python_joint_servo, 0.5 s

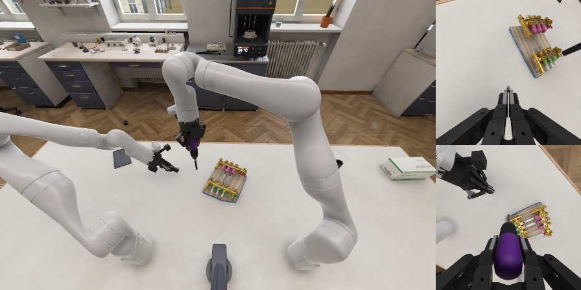R joints 40 38 -32 54 19 92 -25, 390 120 321, 0 0 -100, 65 -76 0, 35. L joints -59 56 -63 124 17 27 40, 414 244 100, 8 -64 -76, -73 -56 40, 1. Camera -81 2 826, 68 2 -73, 3 -100 0
right.servo_j([0.694, 0.671, -0.558, 0.945, 0.337, 1.598, -0.432])
right.gripper.move(0.035)
left.servo_j([-1.038, 0.979, -1.102, 2.158, 0.297, 0.468, 0.700])
left.gripper.move(0.001)

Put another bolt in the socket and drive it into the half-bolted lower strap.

right.servo_j([0.696, 0.672, -0.557, 0.940, 0.338, 1.604, -0.431])
right.gripper.move(0.000)
left.servo_j([-1.163, 1.521, -1.222, 2.211, 0.550, 0.391, 1.179])
left.gripper.move(0.000)
